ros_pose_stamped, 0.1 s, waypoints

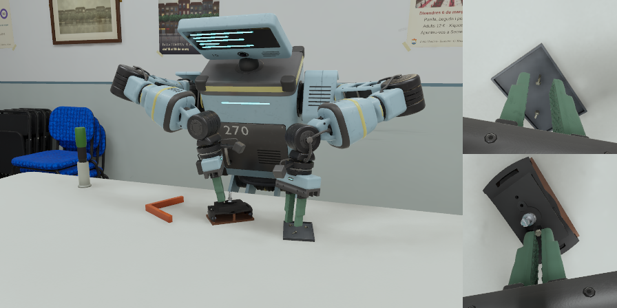R 463 16 67, -8 20 -98, 96 27 -2, 6. L 511 229 44, 7 -6 -100, -61 -79 0, 24. Base. Camera 1408 363 397, -93 -31 -20, -32 95 0
right_pose: {position: {x: 0.4627, y: 0.0158, z: 0.0669}, orientation: {x: -0.600, y: -0.793, z: -0.057, w: 0.091}}
right_gripper: {position: 0.0061}
left_pose: {position: {x: 0.5112, y: 0.2290, z: 0.0436}, orientation: {x: 0.946, y: -0.321, z: 0.043, w: 0.015}}
left_gripper: {position: 0.0239}
base: {forward: 0.0000, left: 0.0000, turn_left: 0.000}

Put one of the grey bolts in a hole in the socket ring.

right_pose: {position: {x: 0.4618, y: 0.0157, z: 0.0723}, orientation: {x: -0.600, y: -0.793, z: -0.057, w: 0.091}}
right_gripper: {position: 0.0034}
left_pose: {position: {x: 0.5116, y: 0.2287, z: 0.0441}, orientation: {x: 0.946, y: -0.321, z: 0.043, w: 0.015}}
base: {forward: -0.0004, left: 0.0003, turn_left: 0.000}
